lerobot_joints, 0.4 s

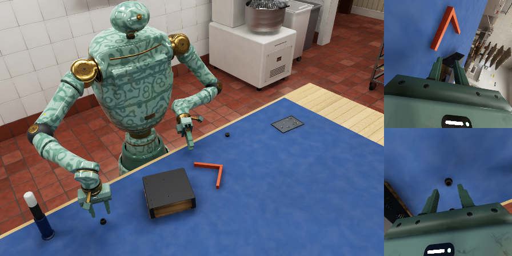R joints 52 58 -51 86 100 -103 -107, 492 -422 59, 0 1 -100, -35 -94 0, 45. L joints 27 35 -69 128 1 -78 -6, 421 56 88, 81 -31 -50, 47 -17 87, 29. Torso joints 302. Base. Camera 1364 -574 1008, -67 46 -59, 59 81 -5
{"right_j1.pos": 52.2, "right_j2.pos": 58.3, "right_j3.pos": -51.0, "right_j4.pos": 85.5, "right_j5.pos": 100.5, "right_j6.pos": -103.4, "right_j7.pos": -107.5, "right_grip.pos": 41, "left_j1.pos": 26.7, "left_j2.pos": 34.6, "left_j3.pos": -68.7, "left_j4.pos": 128.5, "left_j5.pos": 0.8, "left_j6.pos": -78.1, "left_j7.pos": -6.3, "left_grip.pos": 26, "t1.pos": 301.5, "forward.pos": 0.0, "left.pos": 0.0, "turn_left.pos": 0.0}

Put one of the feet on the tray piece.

{"right_j1.pos": 50.9, "right_j2.pos": 57.7, "right_j3.pos": -51.0, "right_j4.pos": 84.3, "right_j5.pos": 98.6, "right_j6.pos": -101.4, "right_j7.pos": -109.0, "right_grip.pos": 41, "left_j1.pos": 35.2, "left_j2.pos": 49.0, "left_j3.pos": -58.4, "left_j4.pos": 135.2, "left_j5.pos": 52.3, "left_j6.pos": -94.5, "left_j7.pos": -11.8, "left_grip.pos": 32, "t1.pos": 301.6, "forward.pos": 0.0, "left.pos": -0.2, "turn_left.pos": 0.0}
